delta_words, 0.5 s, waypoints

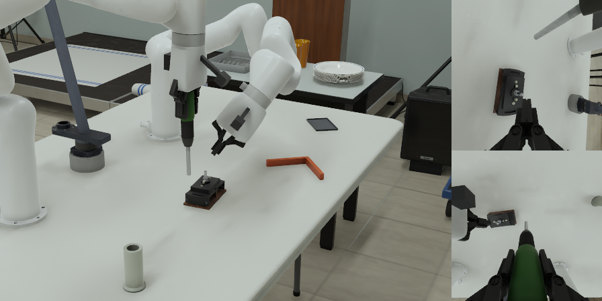R -83 494 1502, -3 100 1, -47 0 -88, 37. L -7 643 1619, -60 77 -23, -80 -56 21, 0. Camera 786, 1 37 93, 100 -2 0

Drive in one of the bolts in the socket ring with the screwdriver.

R right 15 down 1 away 31 tipaway 0 close 37 L right 10 down 5 away 2 tipnear 17 cw 14 tipleft 5
